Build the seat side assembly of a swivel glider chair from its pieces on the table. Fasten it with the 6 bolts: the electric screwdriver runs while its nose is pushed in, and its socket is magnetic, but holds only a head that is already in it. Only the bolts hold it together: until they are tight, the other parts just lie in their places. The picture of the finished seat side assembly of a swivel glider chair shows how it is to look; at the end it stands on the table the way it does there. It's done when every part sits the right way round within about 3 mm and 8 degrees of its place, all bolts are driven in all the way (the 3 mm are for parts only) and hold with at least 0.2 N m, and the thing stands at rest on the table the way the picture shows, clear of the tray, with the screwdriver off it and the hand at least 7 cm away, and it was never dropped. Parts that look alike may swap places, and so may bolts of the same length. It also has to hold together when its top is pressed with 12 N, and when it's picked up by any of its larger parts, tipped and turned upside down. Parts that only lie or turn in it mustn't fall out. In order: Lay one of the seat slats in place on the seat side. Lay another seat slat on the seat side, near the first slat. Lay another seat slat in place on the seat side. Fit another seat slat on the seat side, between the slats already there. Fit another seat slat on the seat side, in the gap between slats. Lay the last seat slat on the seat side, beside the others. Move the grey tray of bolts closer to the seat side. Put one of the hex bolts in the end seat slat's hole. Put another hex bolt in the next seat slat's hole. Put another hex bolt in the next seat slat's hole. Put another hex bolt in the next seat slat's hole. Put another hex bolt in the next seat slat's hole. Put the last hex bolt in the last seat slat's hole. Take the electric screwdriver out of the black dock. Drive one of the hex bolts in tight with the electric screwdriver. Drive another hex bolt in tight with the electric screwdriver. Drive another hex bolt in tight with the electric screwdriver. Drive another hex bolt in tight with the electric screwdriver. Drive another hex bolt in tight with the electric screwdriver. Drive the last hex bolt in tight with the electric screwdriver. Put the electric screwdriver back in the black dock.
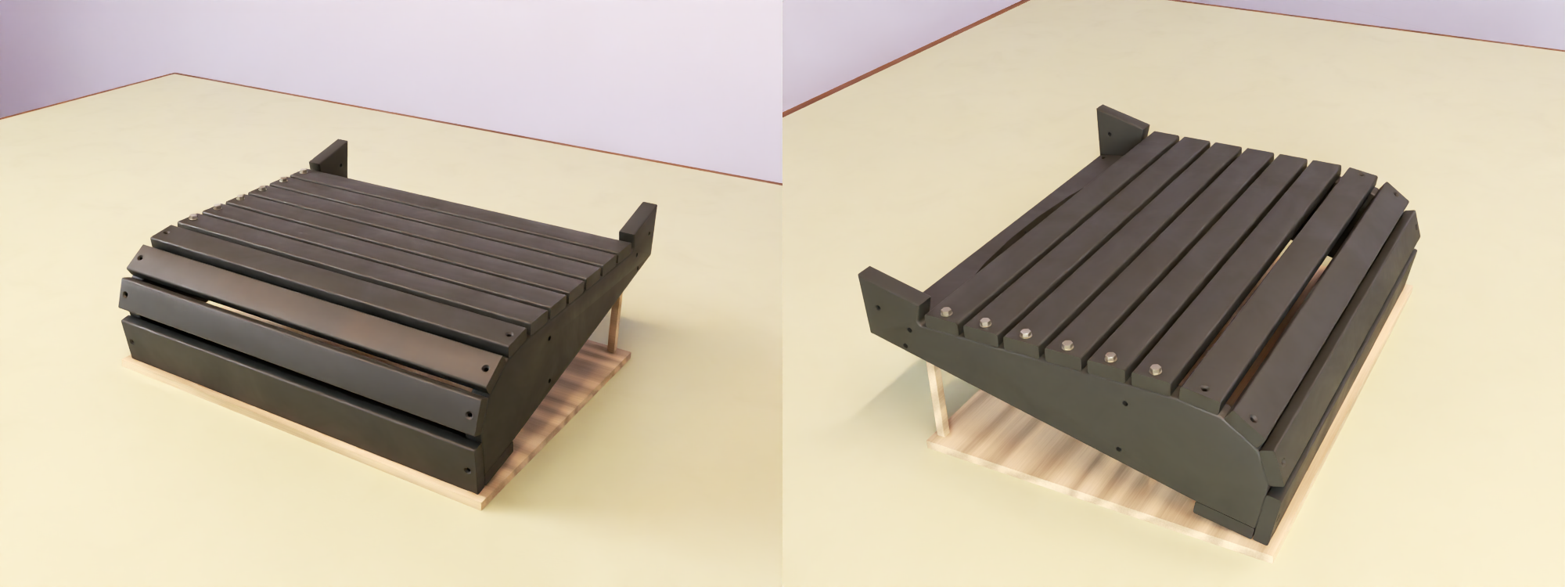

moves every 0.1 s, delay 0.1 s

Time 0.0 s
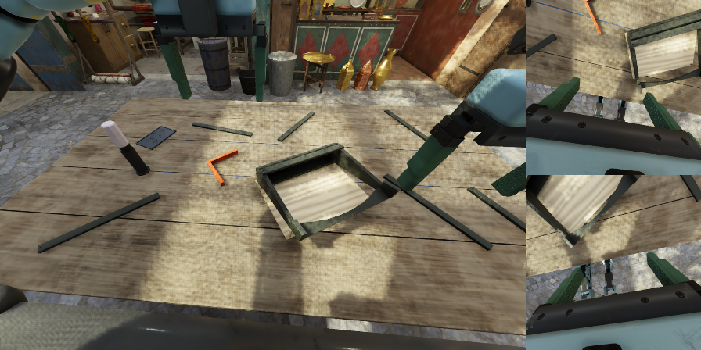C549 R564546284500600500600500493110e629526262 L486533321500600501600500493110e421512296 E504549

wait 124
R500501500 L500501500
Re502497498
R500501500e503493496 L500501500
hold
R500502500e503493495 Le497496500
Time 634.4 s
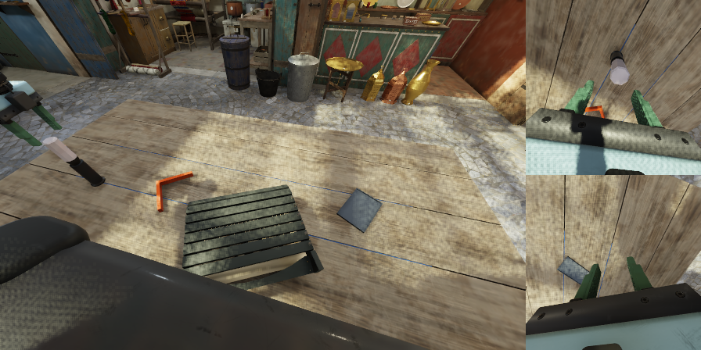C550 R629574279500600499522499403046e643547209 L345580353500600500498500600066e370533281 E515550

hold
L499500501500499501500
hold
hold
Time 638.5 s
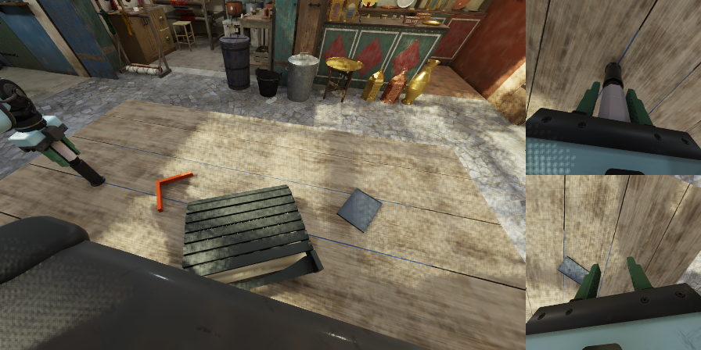C550 R629574279500600499522499403046e643547209 L341605354499600500496500600046e371541284 E515550

hold
hold
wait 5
L500500500500500500460
L499500500500500500460
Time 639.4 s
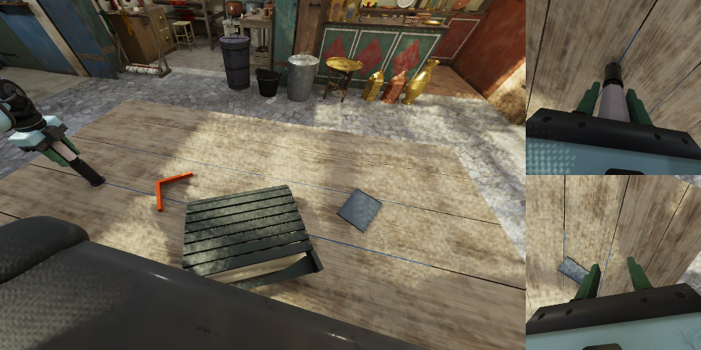C550 R629574279500600499522499403046e643547209 L341605354499600500496500600044e371541284 E515550

L499500500500500500464
hold
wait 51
L500497500
L499493500
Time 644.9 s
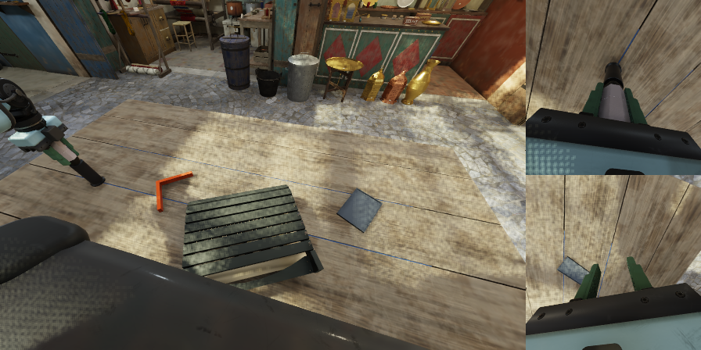C550 R629574279500600499522499403046e643547209 L341605354500600500496500600034e371541284 E515550

L500483500
L500472500
L501465500
L501462500
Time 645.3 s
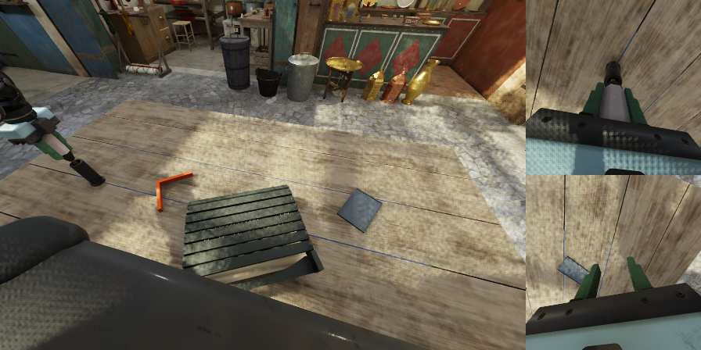C550 R629574279500600499522499403046e643547209 L341596354499600500496500600034e371539283 E515550

L501462500
L502462500
L509467498
L517474494
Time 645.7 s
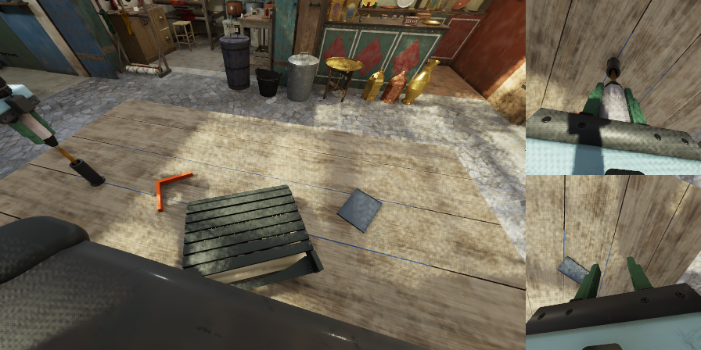C551 R629574279500600499522499403046e643547209 L341580354499600500496500600034e372534283 E515550

L528484490500499500500
L538491487
L546496485
L550498483500499499500
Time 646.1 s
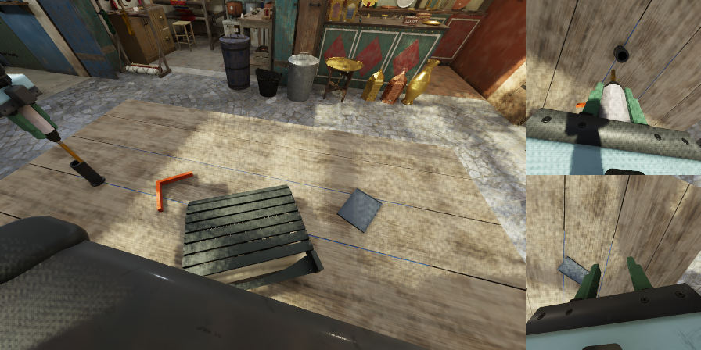C550 R629574279500600499522499403046e643547209 L355575350499600500495499600034e366534276 E515550

L552499483500498499500
L552500483
L552500483499499499500
L552500483499499499500
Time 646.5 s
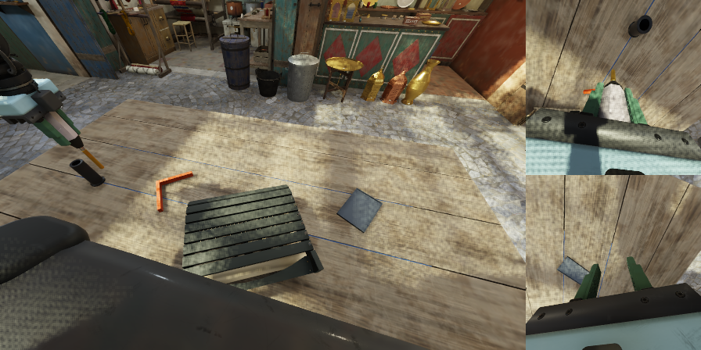C550 R629574279500600499522499403046e643547209 L376575343499600501493499600034e363537269 E515550

L551500483500498499500
L551500483
L551500483500499499500e503493506
Re500500500 L552499484499499499500
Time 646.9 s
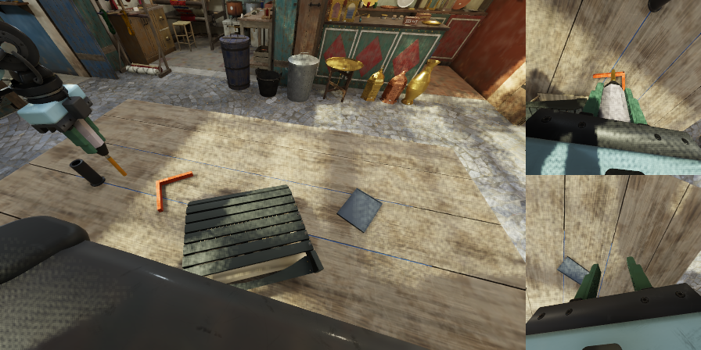C551 R629574279500600499522499403046e643547209 L398575335499600501491499600034e362538268 E515550

L552499484e507491513
Re500503501 L551501483499498500500
L552499483e511486518
Re500503501 L552502482499499499500
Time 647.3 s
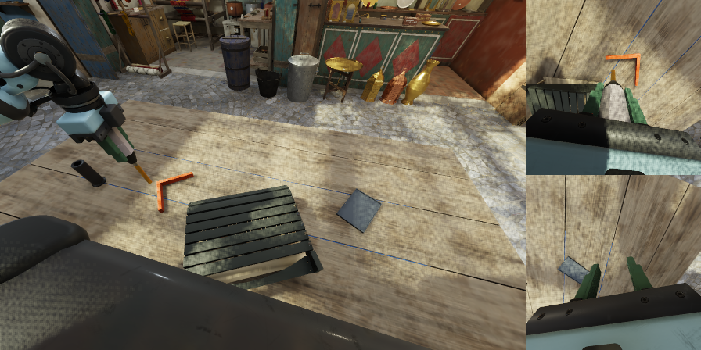C550 R629575279500600499522499403046e643547209 L420576328499600501488499599034e365535274 E515550

L552498484500499499500e517484523
L551501483
L552498483500499499500e524481526
L551502482499498499500
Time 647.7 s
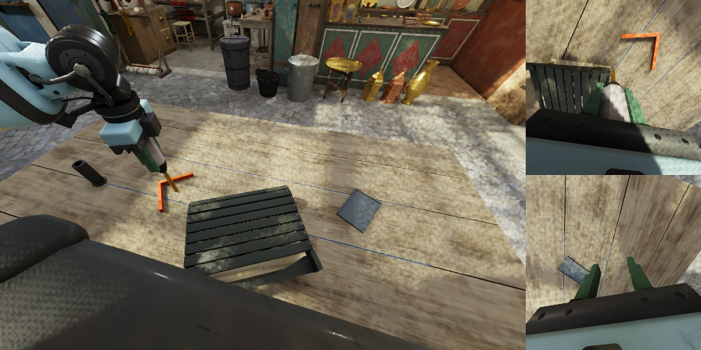C550 R629575279500600499522499403046e643548209 L442577321499600501487499599034e372530284 E515550

L551500483
L551499483500499500500e536482528
L551500483500499500500
L550500483500498499500
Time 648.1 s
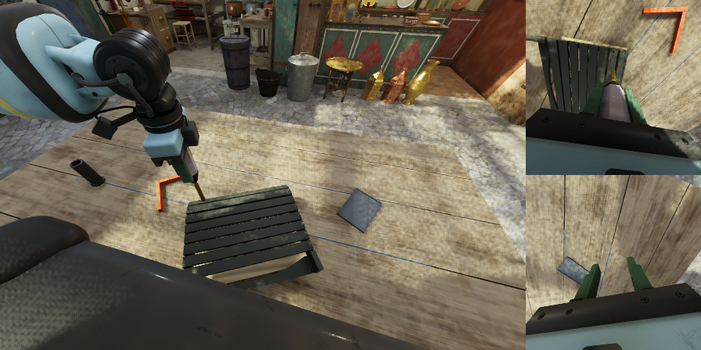C550 R629574278500600499522499403046e643547209 L463576313499600500485500599034e386521296 E515550

L551499483e545485523
L551500484500499500500
L551500484500499500500
L551500483500498499500e552490514
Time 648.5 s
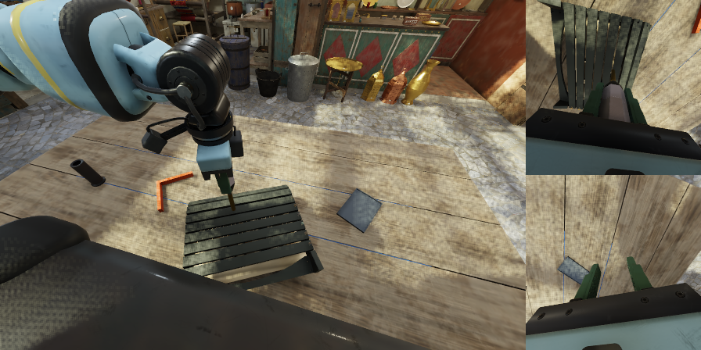C550 R629574279500600499522499403046e643547209 L485576307499600500483499599034e405515306 E515550

L551499483
L550499483500499500500
L551499484500499500500e554493504
L551500484500499499500
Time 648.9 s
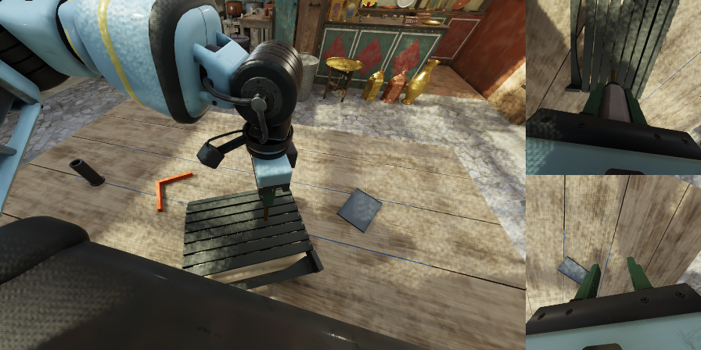C550 R629574279500600499522499403046e643547209 L507576299499600500481500598034e428511311 E515550

L547500485500499499500
L542500486
L533499489500499499500e534497494
L521499493
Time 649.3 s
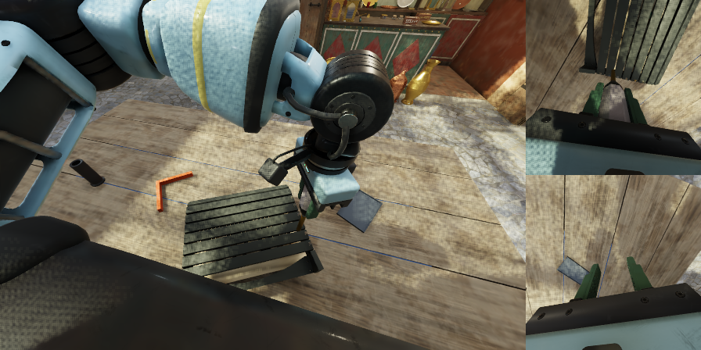C551 R629574279500600499522499403046e643547209 L526576293500600500480500598034e450511311 E515550

L510499497500499500500
L503499499
hold
hold
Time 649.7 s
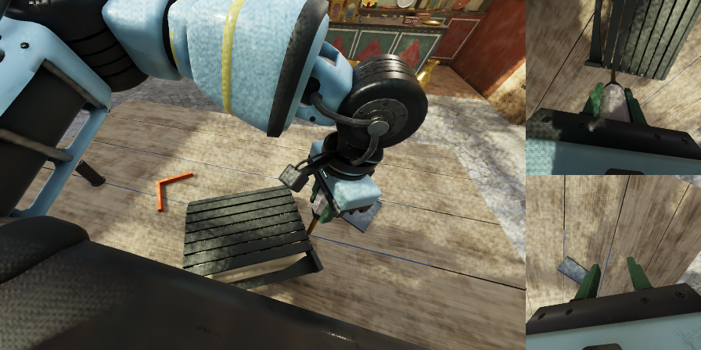C550 R629574279500600499522499403046e643547209 L530577292500600500478500598034e456510309 E515550

hold
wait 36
L500500498
L501500496
L501500494
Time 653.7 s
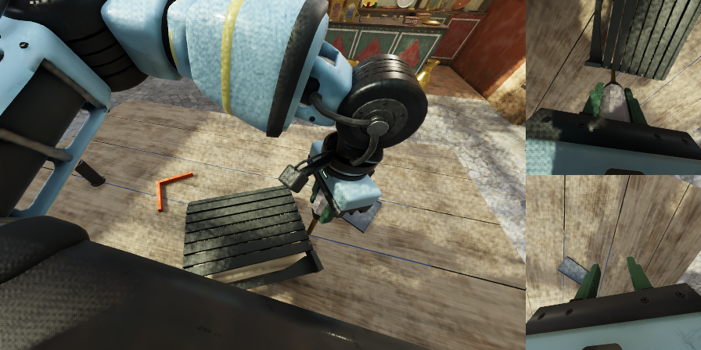C550 R629574279500600499522499403046e643547209 L530577291500600500478500598034e456510309 E515550

L500500494
L500500494
L500501494
L500501494
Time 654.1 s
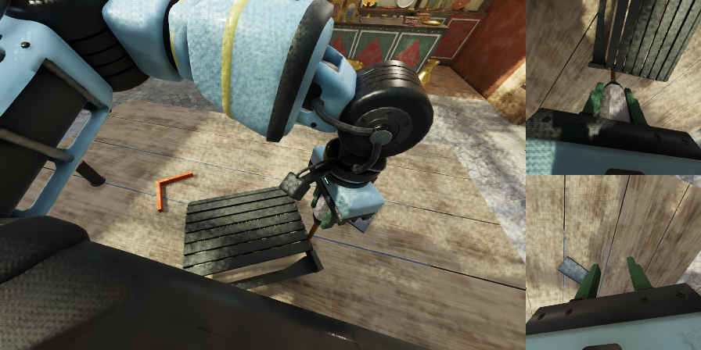C550 R629574279500600499522499403046e643547209 L530577289500600500478500598034e457510309 E515550

L500500494
L500500495
L500500497
L500501499
